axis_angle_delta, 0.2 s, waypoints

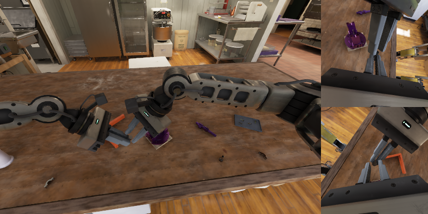R 379 41 152, -1 58 -81, 71 57 41, 23. L 379 66 128, -1 -71 -71, -100 1 0, 7. Base. Camera 124 -11 473, 75 -10 -65, -13 -99 0

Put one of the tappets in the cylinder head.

right position: 0.1 0.4 -0.6
left position: 0.0 0.0 0.0; gripper: 0.0
base: 0.0 0.0 0.0
